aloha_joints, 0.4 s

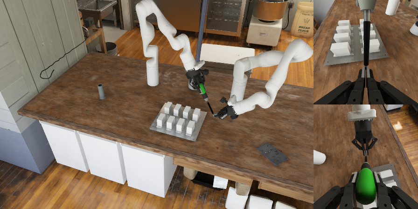R joints 17 26 -40 94 4 38 21, 392 127 272, 8 49 -87, 97 -25 -5, 34. L joints -51 54 -48 111 -11 48 119, 414 245 113, -13 -74 -66, -99 17 0, 2. Camera 1689 368 1190, -72 -30 -62, -36 93 -3
[-0.891, 0.945, -0.840, 1.933, -0.185, 0.833, 2.076, 0.02, 0.302, 0.460, -0.704, 1.645, 0.070, 0.671, 0.372, 0.40]

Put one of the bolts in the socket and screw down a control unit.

[-0.892, 0.945, -0.842, 1.932, -0.186, 0.835, 2.077, 0.00, 0.350, 0.439, -0.625, 1.651, -0.003, 0.666, 0.143, 0.29]
